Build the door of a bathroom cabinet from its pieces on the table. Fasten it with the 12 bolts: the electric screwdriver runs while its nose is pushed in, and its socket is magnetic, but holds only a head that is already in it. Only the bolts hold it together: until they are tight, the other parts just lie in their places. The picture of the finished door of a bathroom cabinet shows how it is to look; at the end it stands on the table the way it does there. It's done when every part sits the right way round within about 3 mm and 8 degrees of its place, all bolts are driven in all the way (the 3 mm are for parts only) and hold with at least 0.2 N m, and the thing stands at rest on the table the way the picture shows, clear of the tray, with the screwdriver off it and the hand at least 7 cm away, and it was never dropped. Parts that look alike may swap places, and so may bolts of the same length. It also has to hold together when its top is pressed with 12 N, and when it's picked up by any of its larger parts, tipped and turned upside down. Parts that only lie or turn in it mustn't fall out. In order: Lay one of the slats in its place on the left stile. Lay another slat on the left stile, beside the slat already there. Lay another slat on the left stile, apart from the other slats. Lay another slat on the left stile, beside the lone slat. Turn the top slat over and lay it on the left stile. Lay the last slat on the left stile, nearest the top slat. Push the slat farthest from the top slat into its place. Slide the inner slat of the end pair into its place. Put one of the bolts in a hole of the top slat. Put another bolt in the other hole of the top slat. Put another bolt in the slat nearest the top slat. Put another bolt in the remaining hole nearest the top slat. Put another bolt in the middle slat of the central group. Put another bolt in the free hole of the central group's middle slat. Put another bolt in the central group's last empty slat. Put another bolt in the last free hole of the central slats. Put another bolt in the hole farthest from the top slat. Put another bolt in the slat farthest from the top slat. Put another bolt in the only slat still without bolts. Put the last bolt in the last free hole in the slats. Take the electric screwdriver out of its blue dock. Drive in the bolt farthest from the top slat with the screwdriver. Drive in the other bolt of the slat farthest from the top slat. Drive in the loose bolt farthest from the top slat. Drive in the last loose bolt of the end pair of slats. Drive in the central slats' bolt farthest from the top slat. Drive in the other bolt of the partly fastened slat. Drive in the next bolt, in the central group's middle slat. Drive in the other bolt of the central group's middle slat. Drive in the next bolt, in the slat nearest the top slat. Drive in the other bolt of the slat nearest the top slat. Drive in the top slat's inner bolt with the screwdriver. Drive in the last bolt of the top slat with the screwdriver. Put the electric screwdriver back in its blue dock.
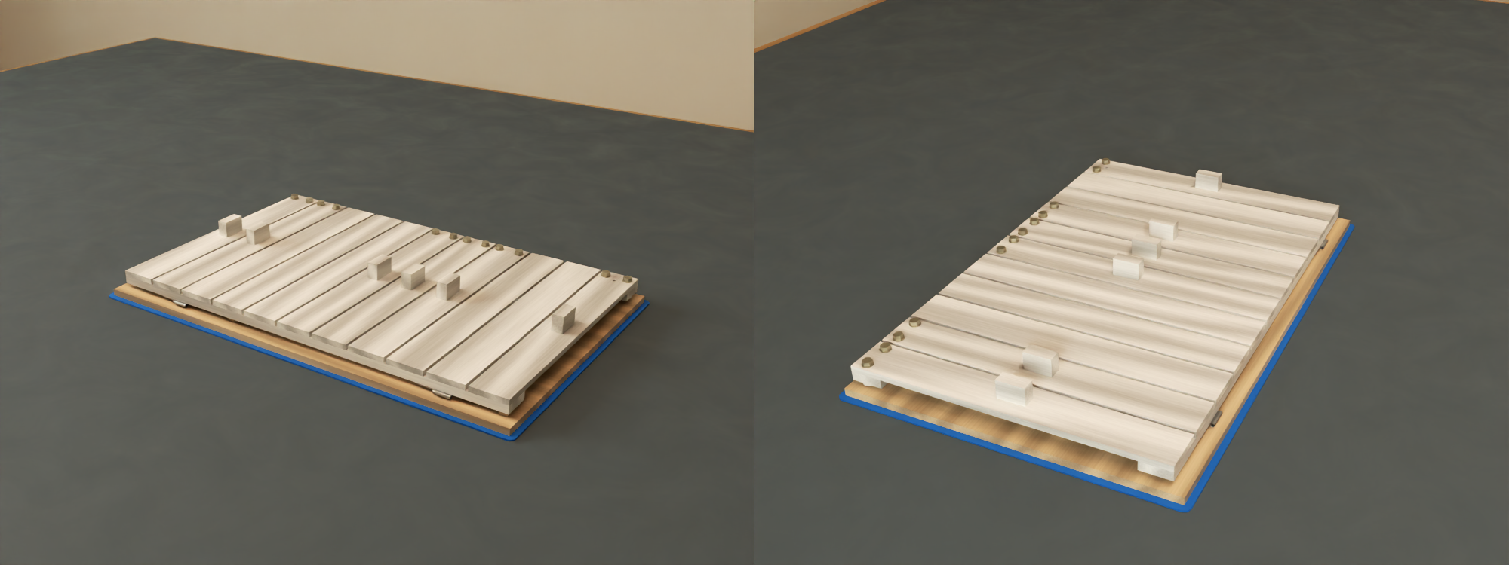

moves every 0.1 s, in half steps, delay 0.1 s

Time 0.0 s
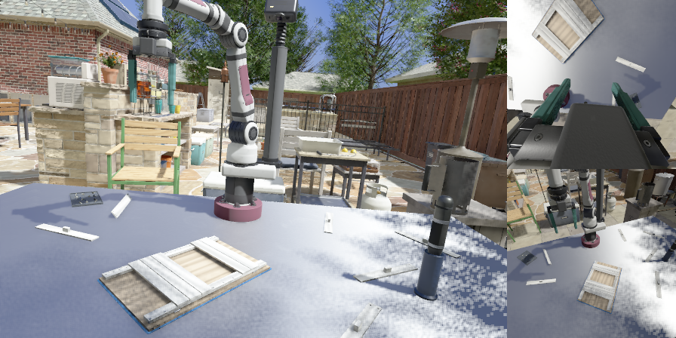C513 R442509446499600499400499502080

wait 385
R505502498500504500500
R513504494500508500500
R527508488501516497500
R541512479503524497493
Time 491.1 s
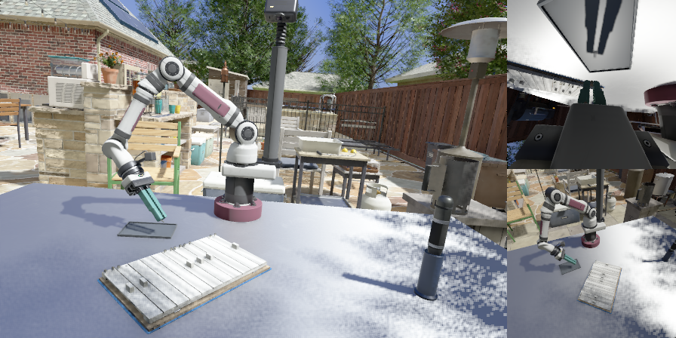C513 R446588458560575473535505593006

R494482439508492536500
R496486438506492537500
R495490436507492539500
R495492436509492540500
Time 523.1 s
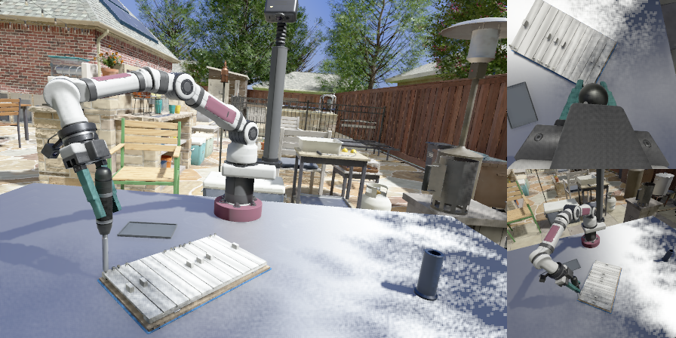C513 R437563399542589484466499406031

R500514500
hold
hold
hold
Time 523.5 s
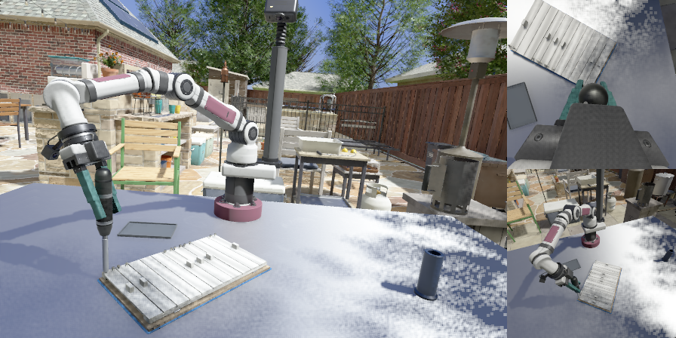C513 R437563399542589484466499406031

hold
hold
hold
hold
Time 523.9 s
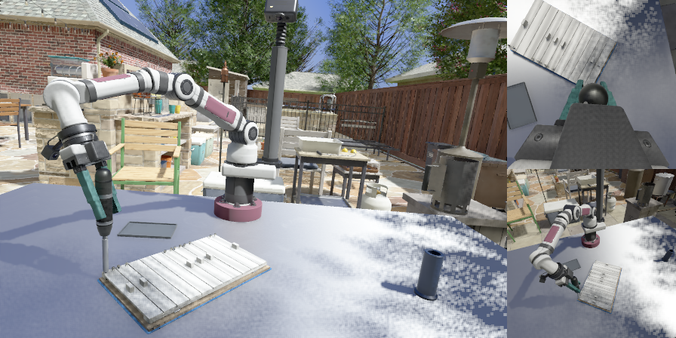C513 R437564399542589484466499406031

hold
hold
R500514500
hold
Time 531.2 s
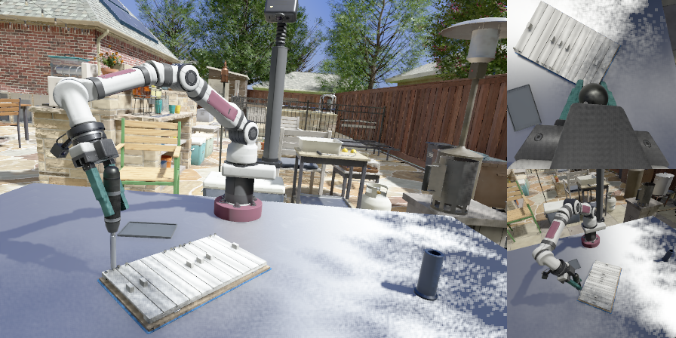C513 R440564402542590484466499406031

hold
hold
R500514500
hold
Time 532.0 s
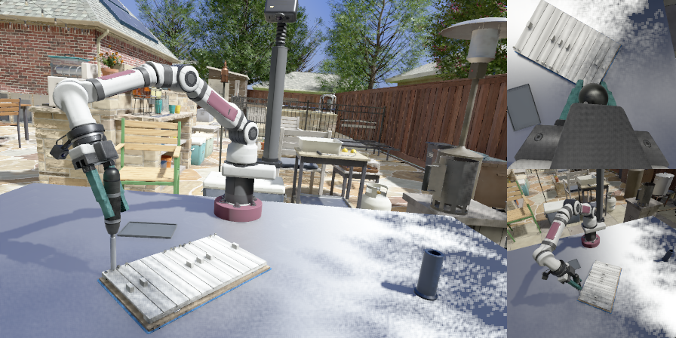C513 R440564402542590485467499406031

hold
hold
hold
R500514500
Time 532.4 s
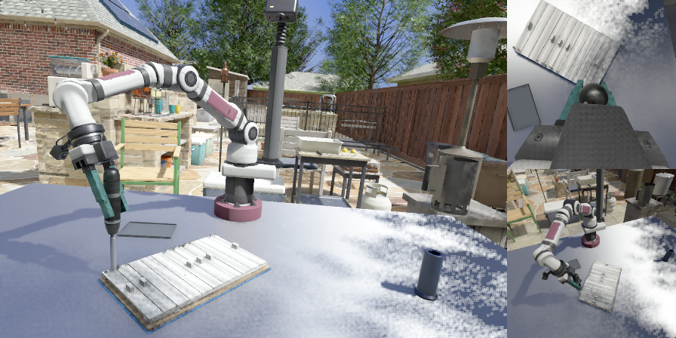C513 R440564402542590485467499406031

hold
hold
hold
R502514499
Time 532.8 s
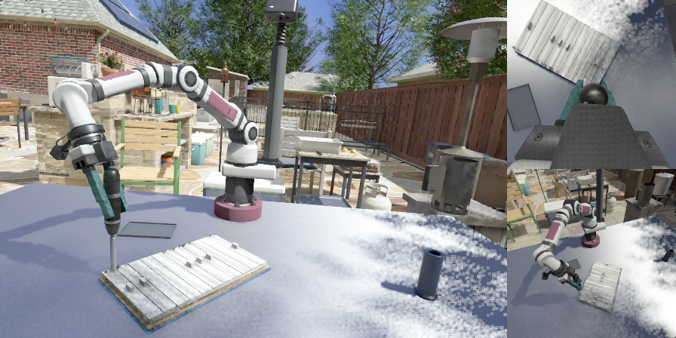C513 R440564402542589485467499406031

hold
R500514500
hold
hold
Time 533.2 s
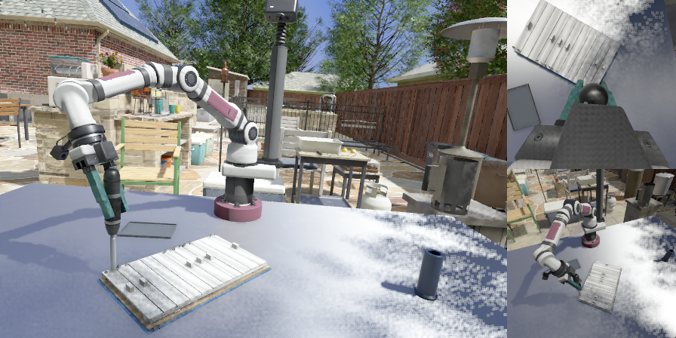C513 R440564401542590485467499406031

hold
R500514500
hold
hold
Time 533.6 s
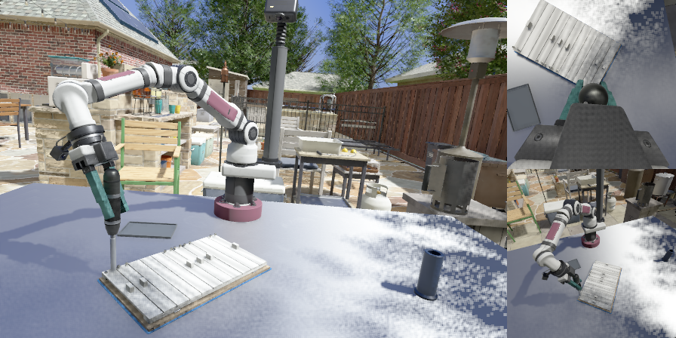C513 R440564402542590485467499406031

hold
R502514499
hold
hold
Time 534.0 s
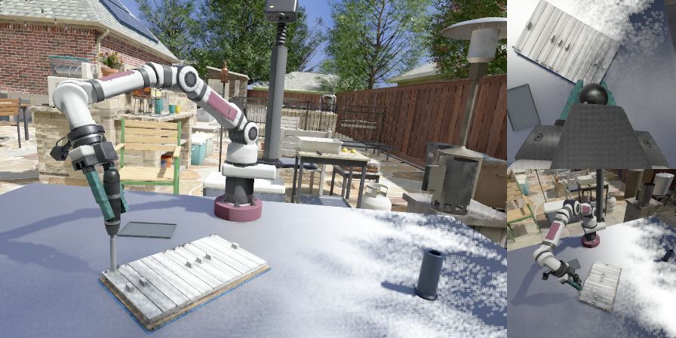C513 R440564401542590485467499406031

hold
hold
hold
hold
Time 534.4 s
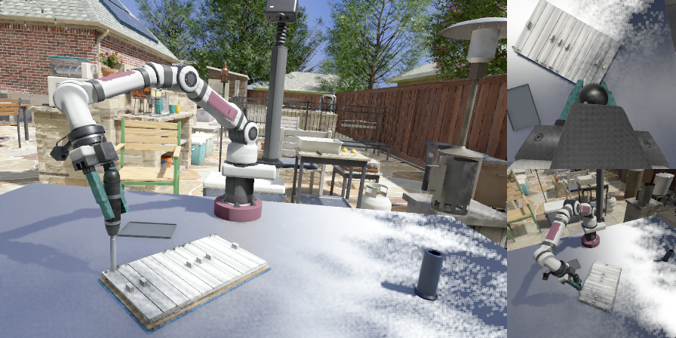C513 R440564401542590485467499406031

hold
R500512500
hold
hold
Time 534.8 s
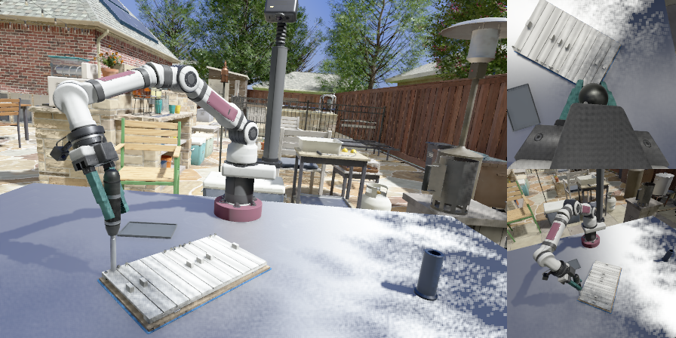C513 R440564401542590485467499406031

hold
hold
hold
hold
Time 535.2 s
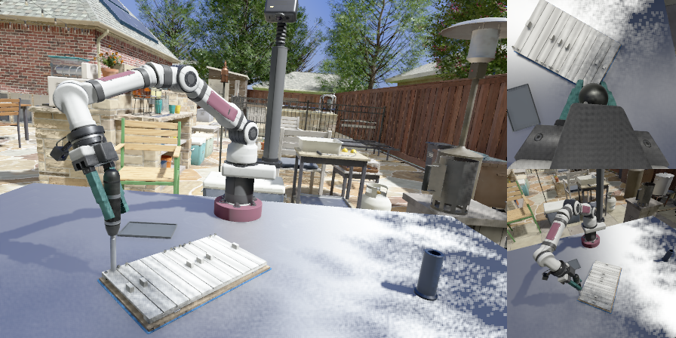C513 R440564402542590485467499406031

hold
hold
hold
hold
hold
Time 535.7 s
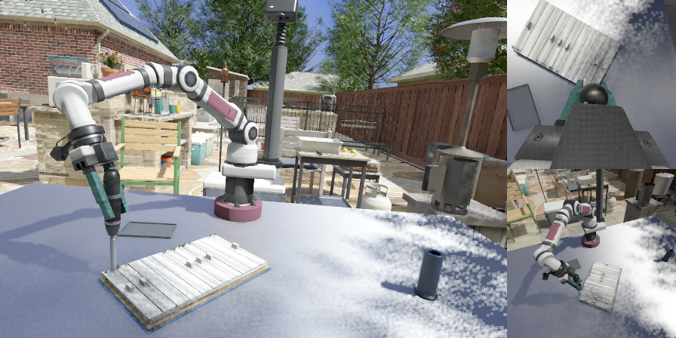C513 R440564402542590485467499406031

hold
hold
hold
hold
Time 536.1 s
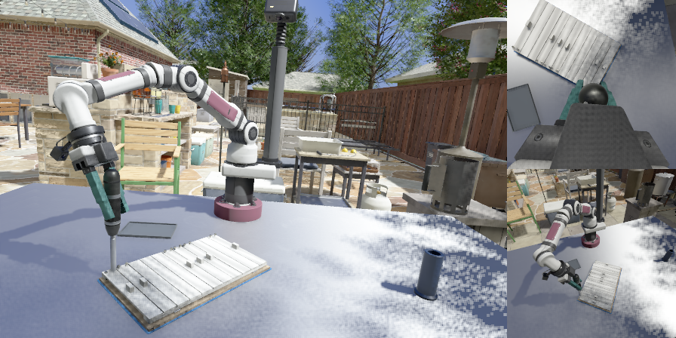C513 R440564402542590485467499406031

hold
hold
hold
hold
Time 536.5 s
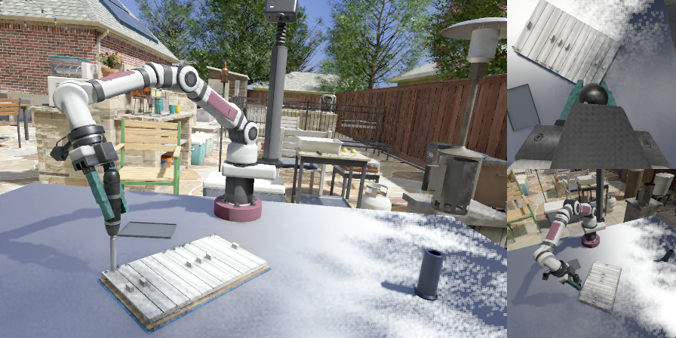C513 R440564401542590485467499406031

hold
hold
hold
hold
hold
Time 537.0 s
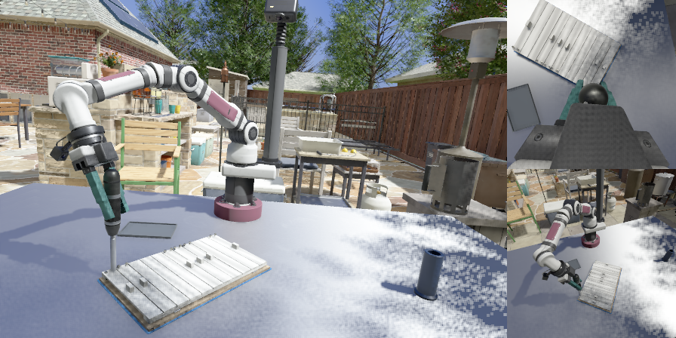C513 R440564401542590485467499406031

hold
hold
hold
hold
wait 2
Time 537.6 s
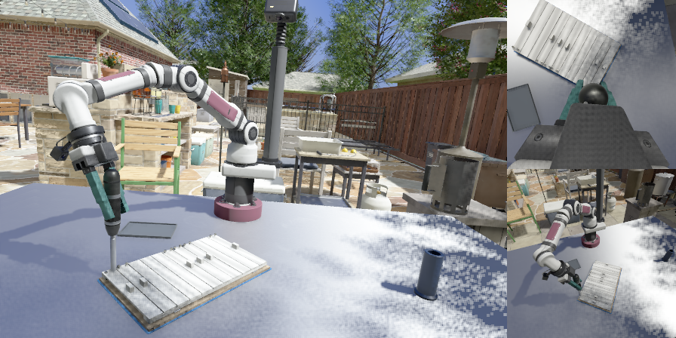C513 R440564401542590485467499406031

hold
hold
hold
hold
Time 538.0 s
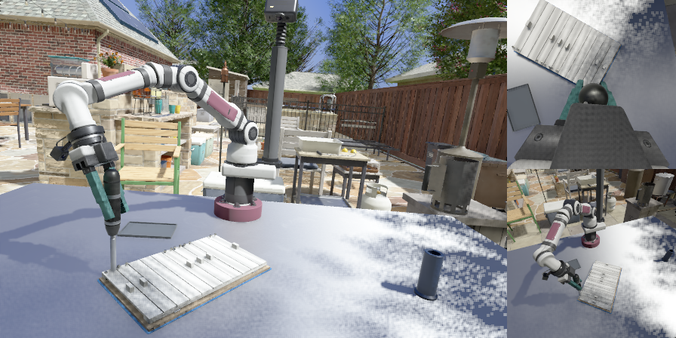C513 R440564401542590485467499406031

hold
hold
hold
hold
hold
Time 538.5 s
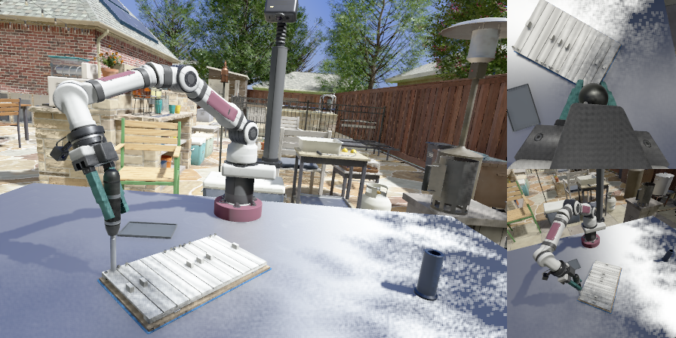C513 R440564401542590485467499406031

hold
hold
hold
hold
hold
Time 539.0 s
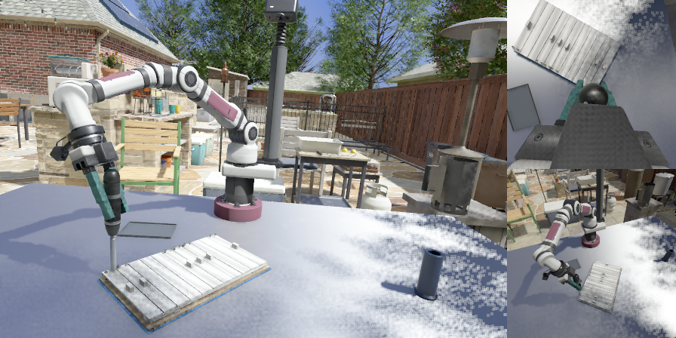C513 R440564401542590485467499406031

hold
hold
hold
hold
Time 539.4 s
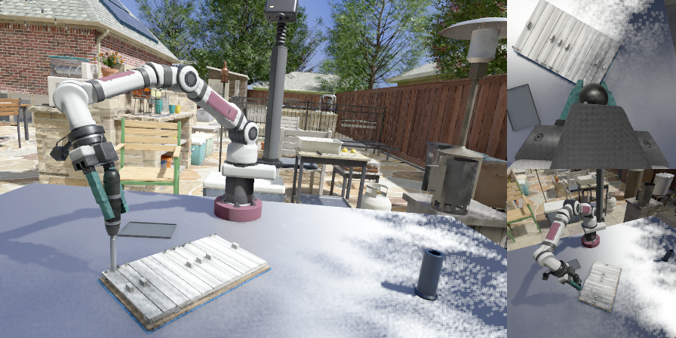C513 R440564401542590485467499406031

hold
hold
hold
hold
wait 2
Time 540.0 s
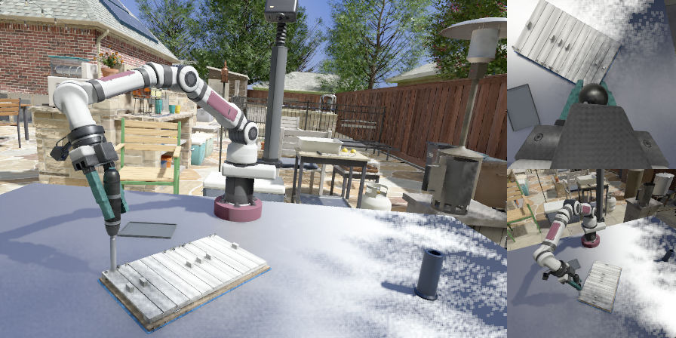C513 R440564401542590485467499406031

hold
hold
hold
hold
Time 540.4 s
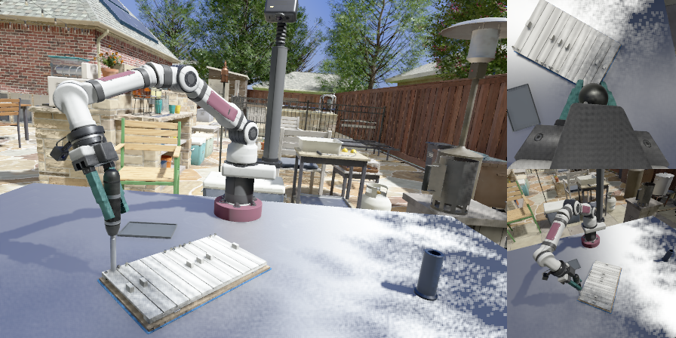C513 R440564401542590485467499406031

hold
hold
hold
hold
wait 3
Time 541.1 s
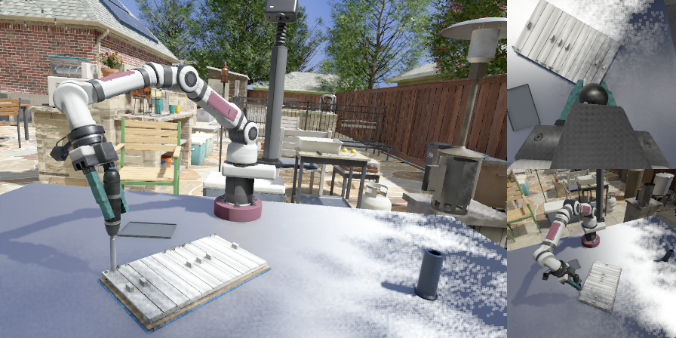C513 R440564401542590485467499406031

hold
hold
R500508500
R500502500
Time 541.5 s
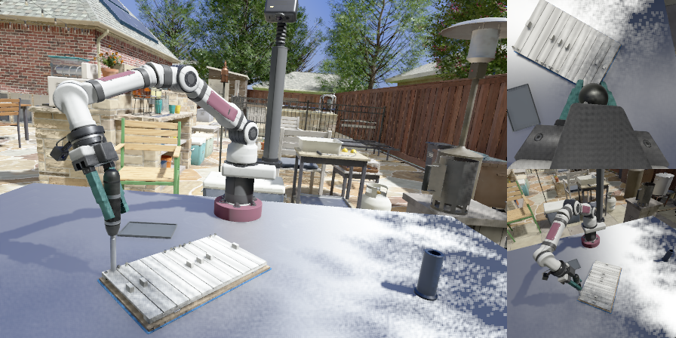C513 R440564401542590485467499406031

R501490502
R503478501
R504476505
R507476510
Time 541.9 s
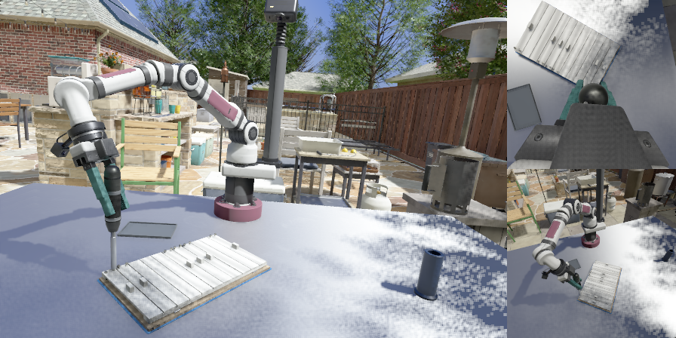C513 R440562402541590485467499406031

R508488512
R507500510
R504510505
R503514501
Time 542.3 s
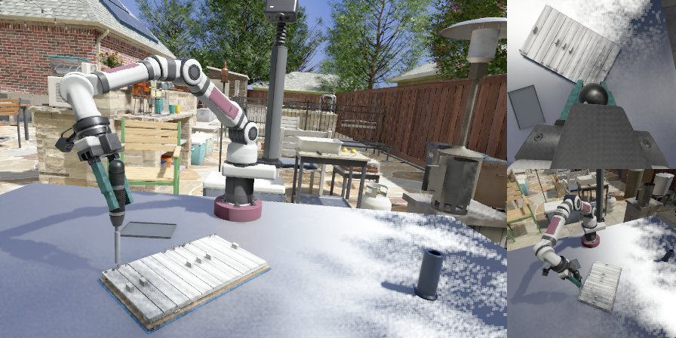C513 R442560404542590485467499406031

R500514500
R500512500
R500516500
R502520499
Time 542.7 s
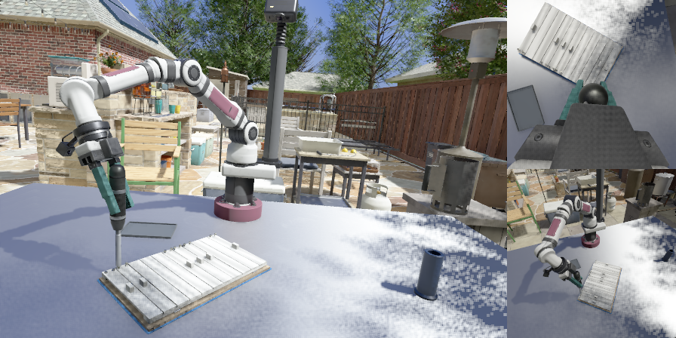C513 R442562404542590485467499406031

R503518501
R500514500
hold
R500514500
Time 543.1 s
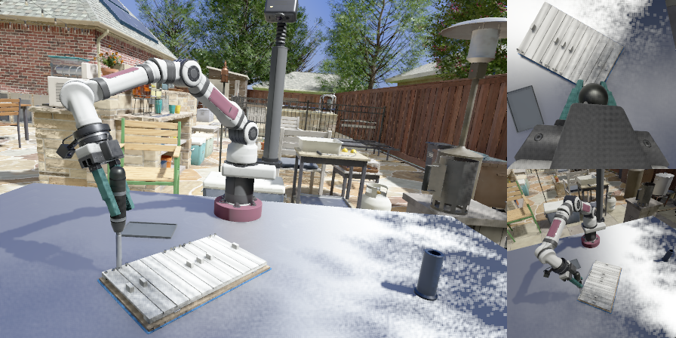C513 R442563404542589485467499406031

hold
hold
R500514500
hold
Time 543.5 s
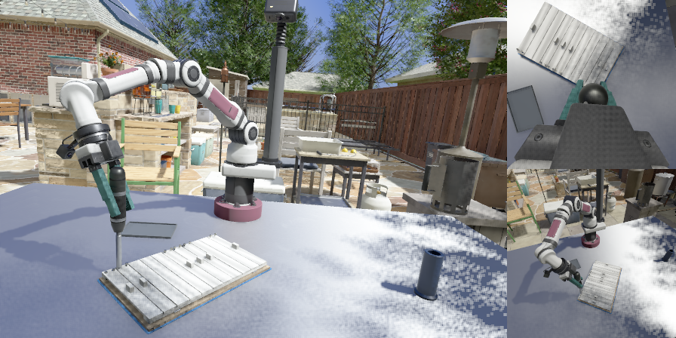C513 R442563404542589485467499406031

R500514500
hold
R500514500
hold
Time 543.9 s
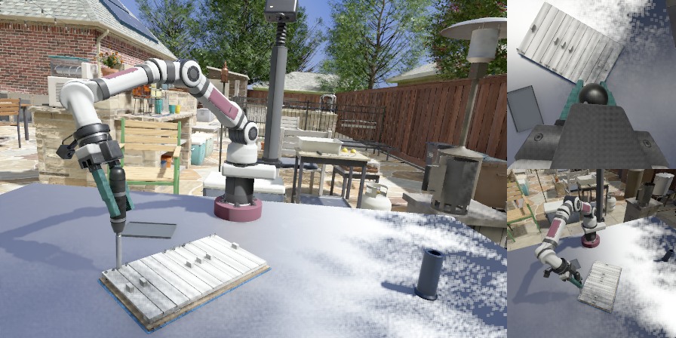C513 R442564404542589485467499406031

R500514500
hold
R500514500
hold
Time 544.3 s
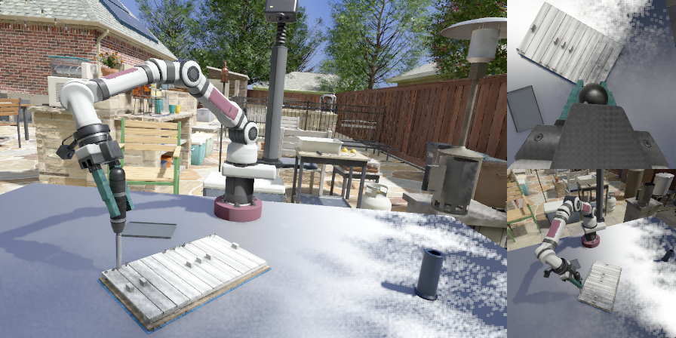C513 R442564404542589485467499406031

hold
hold
R500514500
hold
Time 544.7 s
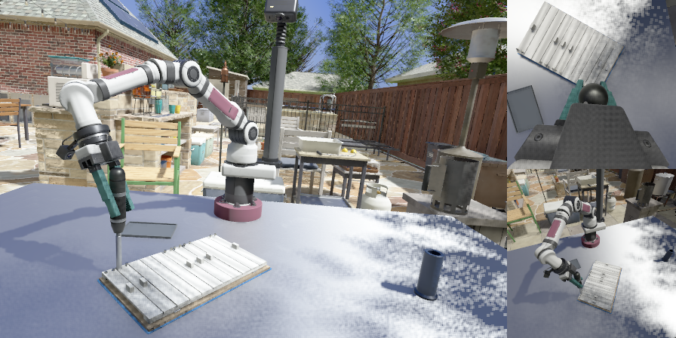C513 R442564404542589485467499406031

hold
hold
R500514500
hold
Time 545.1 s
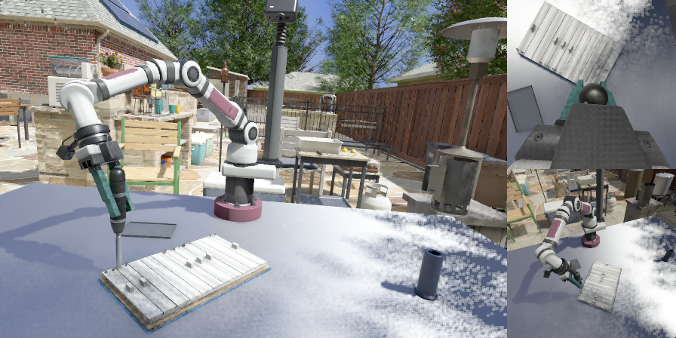C513 R442564404542589485467499406031

hold
hold
R500514500
hold
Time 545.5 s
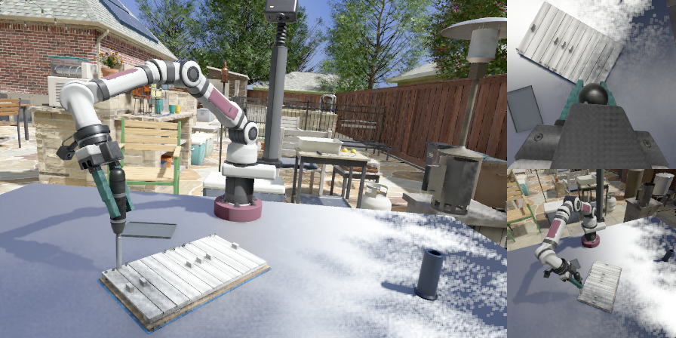C513 R442564404542589485467499406031

hold
R500514500
hold
hold
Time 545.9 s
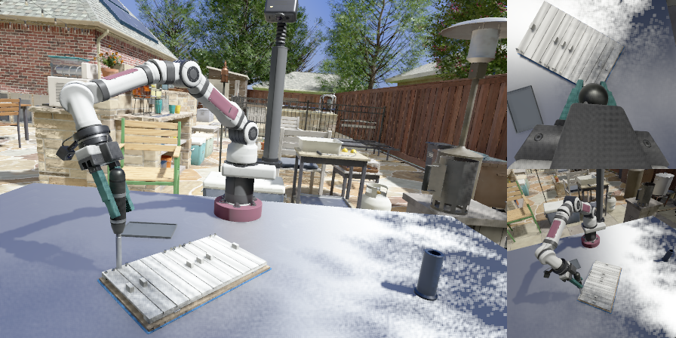C513 R442564404542589485467499406031

R500514500
hold
hold
hold
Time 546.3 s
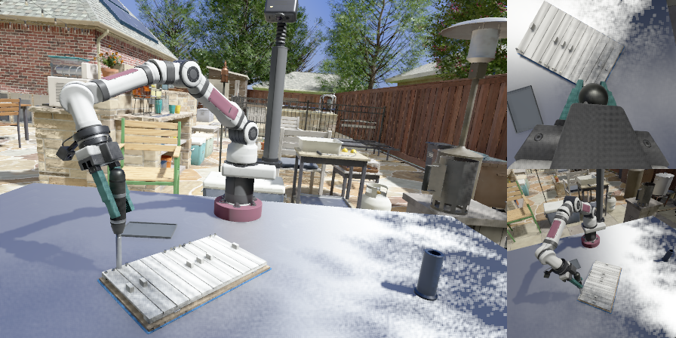C513 R442564404542589485467499406031

hold
hold
hold
hold
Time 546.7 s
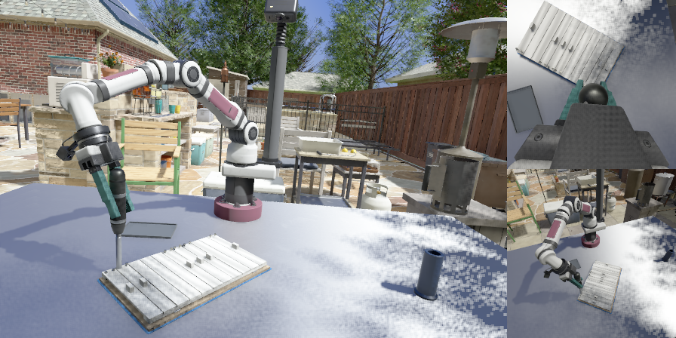C513 R442564404542589485467499406031

hold
hold
hold
hold
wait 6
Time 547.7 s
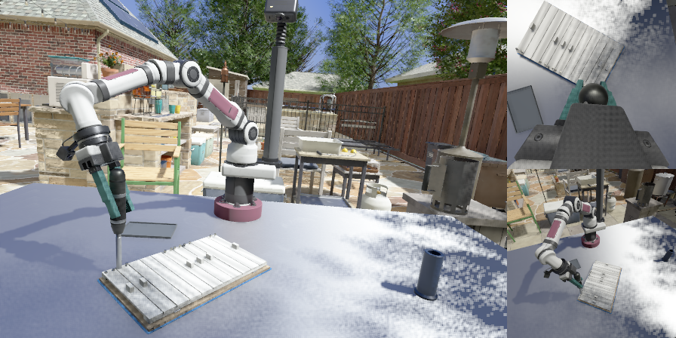C513 R442564404542589485467499406031

hold
hold
hold
hold
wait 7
